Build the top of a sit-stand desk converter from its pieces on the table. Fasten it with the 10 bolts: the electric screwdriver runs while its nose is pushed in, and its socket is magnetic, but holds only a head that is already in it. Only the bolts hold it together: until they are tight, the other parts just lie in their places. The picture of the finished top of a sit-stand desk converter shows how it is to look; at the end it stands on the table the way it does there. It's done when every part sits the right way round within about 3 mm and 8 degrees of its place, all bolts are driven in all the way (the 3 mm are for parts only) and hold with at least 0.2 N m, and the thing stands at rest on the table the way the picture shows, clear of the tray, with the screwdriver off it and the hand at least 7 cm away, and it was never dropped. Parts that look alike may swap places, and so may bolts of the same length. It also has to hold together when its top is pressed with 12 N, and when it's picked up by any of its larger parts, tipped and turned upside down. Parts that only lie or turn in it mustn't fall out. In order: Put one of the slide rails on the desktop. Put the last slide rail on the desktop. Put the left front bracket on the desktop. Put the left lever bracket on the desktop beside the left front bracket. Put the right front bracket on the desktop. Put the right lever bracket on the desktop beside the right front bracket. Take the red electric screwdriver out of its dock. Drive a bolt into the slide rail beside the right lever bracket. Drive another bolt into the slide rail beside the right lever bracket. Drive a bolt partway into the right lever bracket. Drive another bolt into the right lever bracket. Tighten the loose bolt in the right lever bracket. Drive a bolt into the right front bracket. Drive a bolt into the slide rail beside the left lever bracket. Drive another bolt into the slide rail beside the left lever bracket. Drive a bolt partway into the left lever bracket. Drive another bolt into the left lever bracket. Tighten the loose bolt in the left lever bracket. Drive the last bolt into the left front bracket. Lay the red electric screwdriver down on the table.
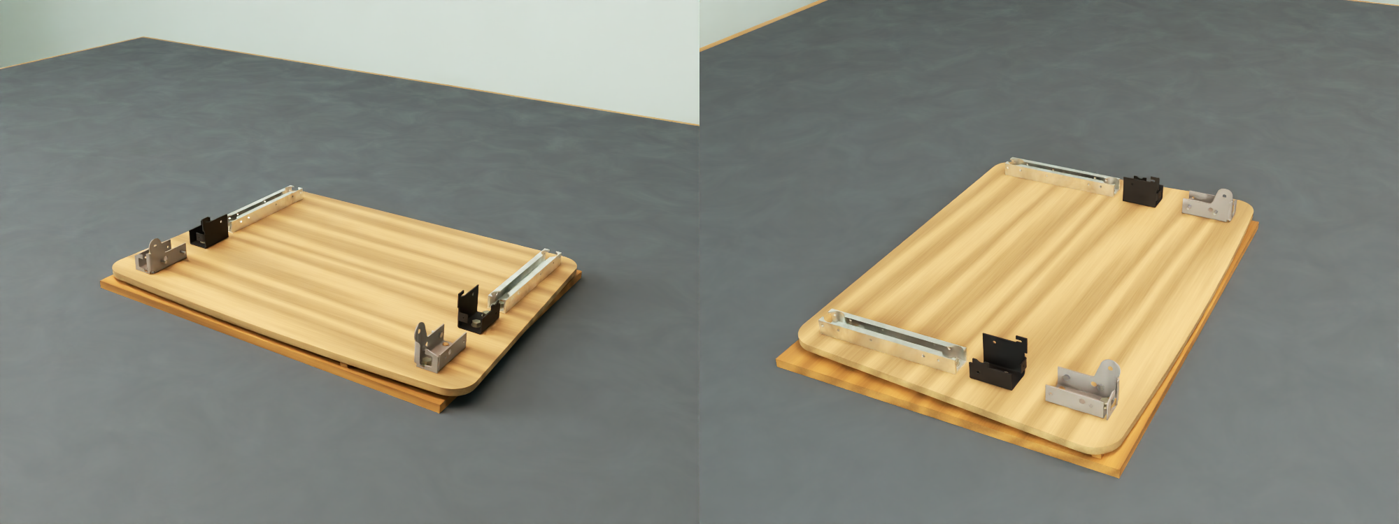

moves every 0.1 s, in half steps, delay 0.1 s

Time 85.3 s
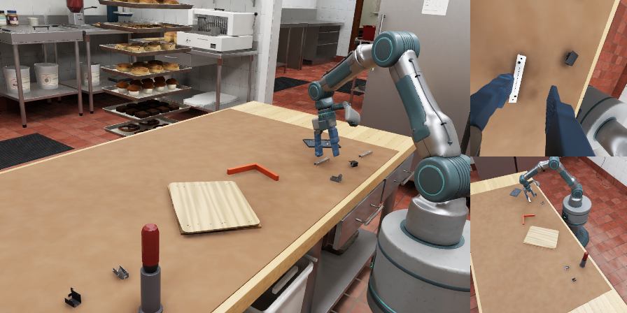C521 R604641633529592475569461439060e622531575

R497528501
R501524498
R504512493
R508498490
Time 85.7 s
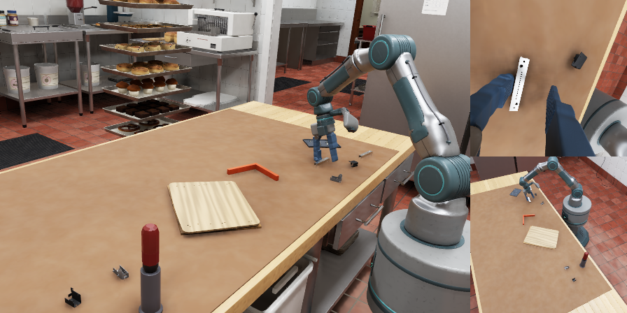C521 R604646633529592474569461439060e620534578

R508492490
R508488493
R508486493
R508486490
